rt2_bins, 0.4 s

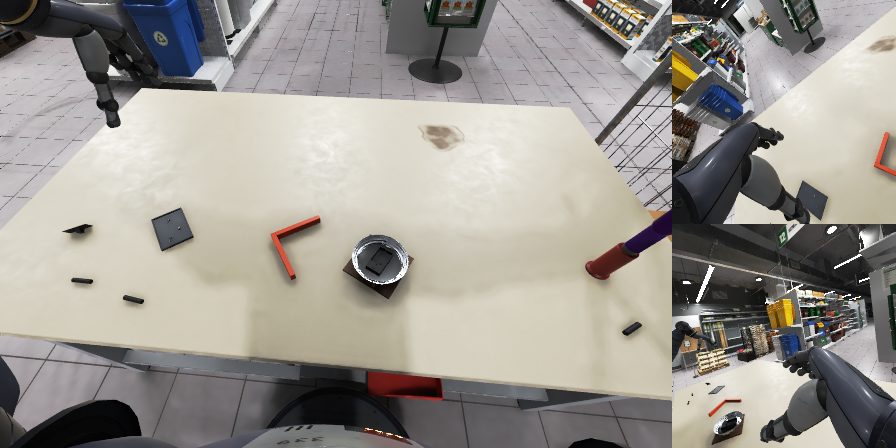R 445 -552 1105, -4 88 -47, 84 29 47, 88, tips 15 -5 125, 21 98 125, 4 98 126, -12 99 121, -27 97 106. L 511 333 1134, 0 0 -100, -100 0 0, 96, tips 15 12 123, 21 -106 124, 4 -106 125, -13 -107 122, -28 -104 102. Base. Camera 124 4 1354, 60 4 -80, 7 -100 0

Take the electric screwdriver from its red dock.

0 129 99 94 161 168 82 20 128 128 128 128 128 128 128 128 128 128 128 128 128 128 128 128 128 128 128 128 128 0 128 128 128 128 128 128 128 128 128 128 128 128 128 128 128 128 128 128
